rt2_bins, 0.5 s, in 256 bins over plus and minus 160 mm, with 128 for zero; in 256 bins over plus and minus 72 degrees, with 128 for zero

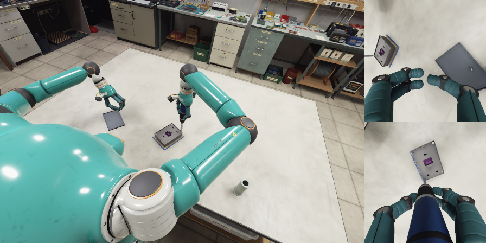R 511 -137 949, 2 2 -100, 71 71 2, 27, tips 0 -23 145, 12 21 146, -12 21 146. L 451 213 879, -1 -45 -89, -15 88 -44, 5, tips 0 12 129, 12 -11 131, -12 -10 130. Base. Camera -33 -307 1530, 64 20 -74, 38 -92 8

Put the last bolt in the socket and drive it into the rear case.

0 128 128 128 128 128 128 231 128 128 128 128 128 128 128 128 128 123 154 115 152 111 64 245 128 128 128 128 128 128 128 128 128 128 128 128
